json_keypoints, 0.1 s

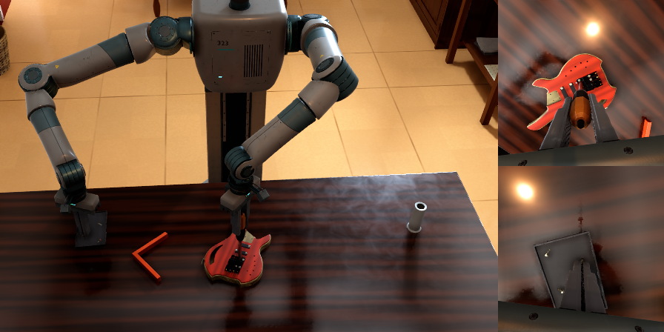R 481 -530 15, 0 0 -100, -33 -94 0, 2. L 635 -34 180, 1 1 -100, 77 -64 0, 27. Base. Camera 1805 -134 1547, -72 7 -69, 8 100 3
{"right": {"points": [481.3, -529.5, 135.0, 484.9, -519.3, 15.0, 477.7, -539.8, 15.0]}, "left": {"points": [634.3, -35.1, 300.2, 653.1, -49.6, 180.2, 616.8, -19.1, 180.2]}, "base": [0.0, 0.0, 0.000]}

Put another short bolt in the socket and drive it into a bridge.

{"right": {"points": [481.3, -529.4, 134.6, 484.8, -520.0, 14.6, 478.0, -539.3, 14.6]}, "left": {"points": [632.9, -34.4, 300.2, 641.4, -40.1, 180.2, 626.1, -27.3, 180.1]}, "base": [0.0, -0.1, 0.000]}
